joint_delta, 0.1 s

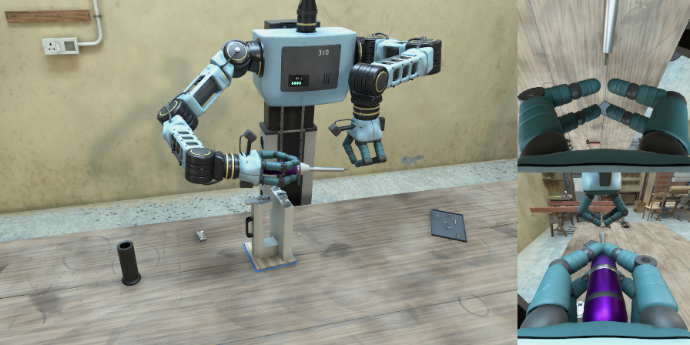R joints 38 49 -36 77 140 -77 3, 520 -179 282, 3 99 -13, 100 -3 0, 0, tips 19 -6 129, 19 5 131, -19 11 130, -19 -12 131. L joints 98 7 -96 68 -82 92 -117, 522 3 267, 0 6 -100, -100 -5 -1, 6, tips 19 11 109, 19 -11 109, -19 -11 109, -19 11 109. Torso joints 726. Base. Camera 1327 -441 709, -87 19 -46, 22 98 0

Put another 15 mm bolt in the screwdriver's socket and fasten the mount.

R531526483537457512549500t499508496i500485492m500487495r500514494 L500526496524500496572500t500500500i500500500m500499500r500501500 B500500500
